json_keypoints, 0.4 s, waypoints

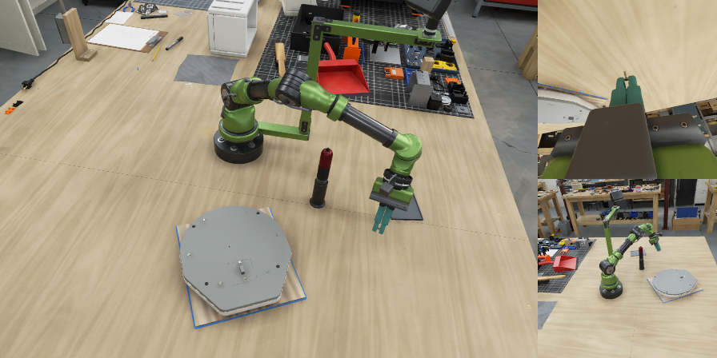R 336 455 97, 40 -10 -91, 25 97 0, 6. Camera 1027 251 896, -71 -10 -70, -18 98 5
{"arm": {"points": [287.8, 467.5, 206.2, 332.7, 442.5, 97.0, 339.3, 467.5, 97.0]}}

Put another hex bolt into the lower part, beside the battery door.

{"arm": {"points": [370.5, 383.7, 194.0, 435.3, 340.5, 102.1, 444.1, 358.5, 102.0]}}
